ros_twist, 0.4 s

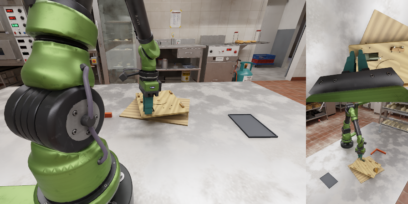R 316 -114 51, -1 6 -100, 96 27 0, 12. Camera -174 -122 314, 90 -2 -43, -3 -100 -1

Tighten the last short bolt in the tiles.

twist: {linear: {x: -0.006, y: -0.001, z: 0.000}, angular: {x: 0.00, y: 0.00, z: 0.65}}
gripper: {position: 0.012}
